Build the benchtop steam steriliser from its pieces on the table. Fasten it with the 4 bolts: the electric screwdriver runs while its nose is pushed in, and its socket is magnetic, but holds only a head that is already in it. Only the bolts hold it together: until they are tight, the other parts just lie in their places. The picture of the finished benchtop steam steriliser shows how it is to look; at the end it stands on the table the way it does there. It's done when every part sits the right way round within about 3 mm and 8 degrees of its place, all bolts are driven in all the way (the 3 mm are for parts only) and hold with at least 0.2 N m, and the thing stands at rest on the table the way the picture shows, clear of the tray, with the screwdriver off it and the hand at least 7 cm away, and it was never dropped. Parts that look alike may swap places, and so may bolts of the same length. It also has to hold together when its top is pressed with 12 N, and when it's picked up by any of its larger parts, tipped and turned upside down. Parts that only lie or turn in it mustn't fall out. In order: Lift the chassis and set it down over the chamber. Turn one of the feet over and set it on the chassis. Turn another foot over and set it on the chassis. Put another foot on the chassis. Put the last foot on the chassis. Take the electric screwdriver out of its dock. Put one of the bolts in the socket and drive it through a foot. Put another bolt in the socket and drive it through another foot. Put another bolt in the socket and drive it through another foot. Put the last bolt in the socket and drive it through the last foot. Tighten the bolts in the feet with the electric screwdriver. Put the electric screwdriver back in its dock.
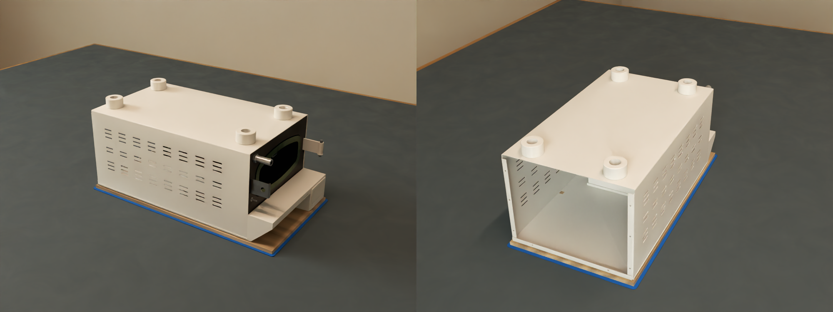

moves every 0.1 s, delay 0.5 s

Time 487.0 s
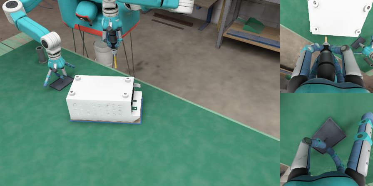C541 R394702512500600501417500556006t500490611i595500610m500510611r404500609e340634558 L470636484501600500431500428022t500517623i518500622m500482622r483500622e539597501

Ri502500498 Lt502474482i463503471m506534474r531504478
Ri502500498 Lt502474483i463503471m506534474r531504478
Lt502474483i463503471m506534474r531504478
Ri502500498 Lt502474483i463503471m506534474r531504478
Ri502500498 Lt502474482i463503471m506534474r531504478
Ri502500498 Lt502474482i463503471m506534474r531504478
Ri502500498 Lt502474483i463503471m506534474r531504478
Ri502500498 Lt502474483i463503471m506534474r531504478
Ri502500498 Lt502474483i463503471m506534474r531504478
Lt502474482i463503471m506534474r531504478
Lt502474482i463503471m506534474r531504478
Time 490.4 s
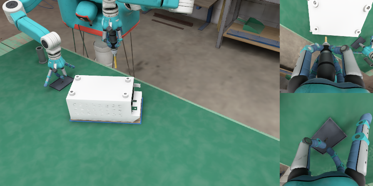C541 R394703512500600501417500556006t500490611i593500611m500510611r405500610e340634558 L470636484501600500431500428022t500517623i518500622m500482622r483500622e539597501

Lt502474482i463503471m506534474r531504478
Lt502474482i463503471m506534474r531504478
Lt502474483i463503471m506534474r531504478
Lt502474483i463503471m506534474r531504478
Lt502474483i463503471m506534474r531504478
R500498501500499500500 Lt502474482i463503471m506534474r531504478
R500498501500497500500 Lt502474482i463503471m506534474r531504478
R500498500500494500500 Lt502474483i463503471m506534474r531504478
R501497500500492500500 Lt502474483i463503471m506534474r531504478
R501497501500492500500 Lt502474483i463503471m506534474r531504478
R501498501500494500500 Lt502474482i463503471m506534474r531504478
R500498501500496500500 Lt502474482i463503471m506534474r531504478
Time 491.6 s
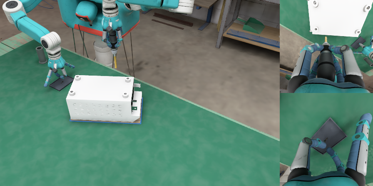C541 R394703512500600501416500554006t500490611i593500611m500510611r405500610e340634558 L470636484501600500431500428022t500517622i518500622m500482622r483500622e539597501

Lt502474483i463503471m506534474r531504478
Lt502474483i463503471m506534474r531504478
Lt502474483i463503471m506534474r531504478
Lt502474482i463503471m506534474r531504478
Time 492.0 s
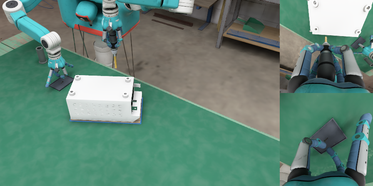C541 R394702512500600501411500545006t500490611i593500611m500510611r405500610e340634558 L470636484501600500431500428022t500517623i518500622m500482622r483500622e539597501

Lt502474482i463503471m506534474r531504478
Lt502474483i463503471m506534474r531504478
Lt502474483i463503471m506534474r531504478
Lt502474483i463503471m506534474r531504478
Lt502474482i463503471m506534474r531504478
Lt502474482i463503471m506534474r531504478
Lt502474483i463503471m506534474r531504478
Lt502474483i463503471m506534474r531504478
Lt502474483i463503471m506534474r531504478
R501501500 Lt502474482i463503471m506534474r531504478
R501505500 Lt502474482i463503471m506534474r531504478
R500510501 Lt502474482i463503471m506534474r531504478
R499514501 Lt502474483i463503471m506534474r531504478
R500515501 Lt502474483i463503471m506534474r531504478
R501513501 Lt502474483i463503471m506534474r531504478
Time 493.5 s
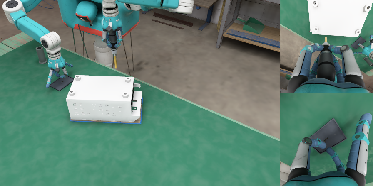C541 R395703512500600501410500543006t500490611i593500611m500510611r405500610e341634558 L470636484501600500431500428022t500517623i518500622m500482622r483500622e539597501

R501508500 Lt502474482i463503471m506534474r531504478
R500504500 Lt502474482i463503471m506534474r531504478
R500502501 Lt502474482i463503471m506534474r531504478
Lt502474483i463503471m506534474r531504478
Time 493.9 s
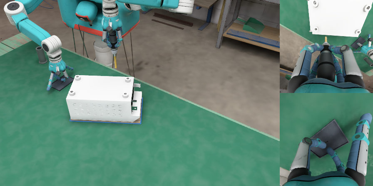C541 R394710512500600501410500543006t500490611i593500611m500510611r405500610e342637558 L470636484501600500431500428022t500517623i518500622m500482622r483500622e539597501

Lt502474483i463503471m506534474r531504478
Lt502474483i463503471m506534474r531504478
Lt502474482i463503471m506534474r531504478
Lt502474482i463503471m506534474r531504478
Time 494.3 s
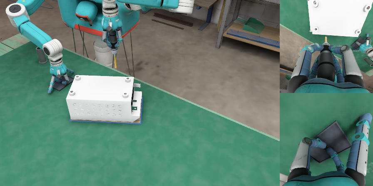C541 R394712512500600501410500543006t500490611i593500611m500510611r405500610e343639558 L470636484501600500431500428022t500517622i518500622m500482622r483500622e539597501

R500500501 Lt502474482i463503471m506534474r531504478
Lt502474483i463503471m506534474r531504478
Lt502474483i463503471m506534474r531504478
R500501501t500505500m500495500r499500499 Lt502474483i463503471m506534474r531504478
Lt502474482i463503471m506534474r531504478
Lt502474482i463503471m506534474r531504478
Rt500499500m500500501 Lt502474482i463503471m506534474r531504478
Rt500501499i502500498m500497498r499500499 Lt502474483i463503471m506534474r531504478
Rt500502498i499500500m500496497r501500501 Lt502474483i463503471m506534474r531504478
Ri498500501m500496497r502500502 Lt502474483i463503471m506534474r531504478
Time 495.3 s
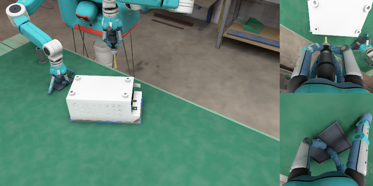C541 R394712512500600501410500543000t500494610i593500611m500506610r405500610e343639558 L470635484501600500431500428022t500517623i518500622m500482622r483500622e539597501

Ri499500501r503500502 Lt502474482i463503471m506534474r531504478
Rr503500502 Lt502474482i463503471m506534474r531504478
Ri499500500 Lt502474482i463503471m506534474r531504478
Ri499500501r504500503 Lt502474483i463503471m506534474r531504478
Rr505500503 Lt502474483i463503471m506534474r531504478
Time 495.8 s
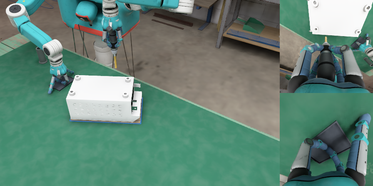C541 R394712512500600501410500543000t500494610i591500613m500506610r408500612e342639558 L470636484501600500431500428022t500517623i518500622m500482622r483500622e539597501

Ri496500503r505500503 Lt502474483i463503471m506534474r531504478
Ri498500501e501496498 Lt502474482i463503471m506534474r531504478
Rr504500503 Lt502474482i463503471m506534474r531504478
Ri497500502 Lt502474482i463503471m506534474r531504478
Ri495500504 Lt502474483i463503471m506534474r531504478
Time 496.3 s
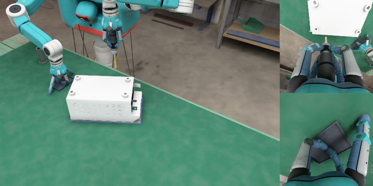C541 R394712512500600501410500543000t500494610i591500613m500506610r411500614e342639558 L470635484501600500431500428022t500517623i518500622m500482622r483500622e539597501

Lt502474483i463503471m506534474r531504478
Ri496500503r503500502 Lt502474483i463503471m506534474r531504478
Ri498500501m500495497 Lt502474482i463503471m506534474r531504478
Rt500503498r504500503 Lt502474482i463503471m506534474r531504478
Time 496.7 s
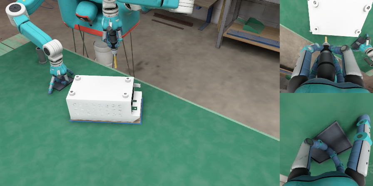C541 R394712512500600501410500543000t500494610i591500613m500506610r412500615e343638558 L470635484501600500431500428022t500517622i518500622m500482622r483500622e539597501

Rt500504498i495500503m500494496r505500503 Lt502474482i463503471m506534474r531504478
Rt500505497m500493495r506500504 Lt502474483i463503471m506534474r531504478
Ri494500504 Lt502474483i463503471m506534474r531504478
Lt502474483i463503471m506534474r531504478
Rt500504497 Lt502474482i463503471m506534474r531504478
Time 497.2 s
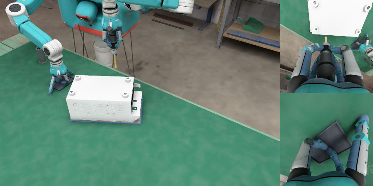C541 R394712512500600501410500543000t500494610i590500613m500506610r412500615e343638558 L470635484501600500431500428022t500517623i518500622m500482622r483500622e539597501

Lt502474482i463503471m506534474r531504478
Lt502474482i463503471m506534474r531504478
Lt502474483i463503471m506534474r531504478
Lt502474483i463503471m506534474r531504478
